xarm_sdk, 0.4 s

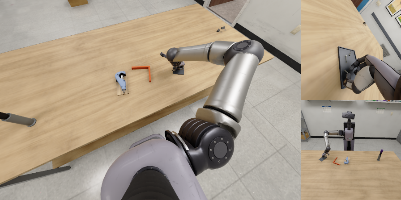R 494 -400 8, -1 5 -100, 19 -98 -5, 2, tips 14 28 90, 15 50 92, 5 36 62, -8 34 55. Base. Head -24 64. Camera 107 -27 561, 40 -18 -90, -41 -91 0
arm.set_servo_cartesian([494.5, -400.2, 7.6, -177.1, 0.3, 10.9])
arm.set_gripper_position(25)
arm.move_thumb(14.2, 28.3, 90.2)
arm.move_index(15.2, 50.4, 91.6)
arm.move_middle(5.3, 36.3, 62.4)
arm.move_ring(-8.2, 34.2, 55.2)
base.move(0.0, 0.0, 0.0)
head.move(-23.9, 64.0)

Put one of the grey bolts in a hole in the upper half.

arm.set_servo_cartesian([494.3, -400.2, 2.1, -177.1, 0.2, 10.9])
arm.set_gripper_position(28)
arm.move_thumb(14.1, 28.7, 90.5)
arm.move_index(14.9, 50.0, 91.8)
arm.move_middle(5.2, 36.1, 61.7)
arm.move_ring(-8.2, 34.2, 55.3)
head.move(-23.8, 64.0)
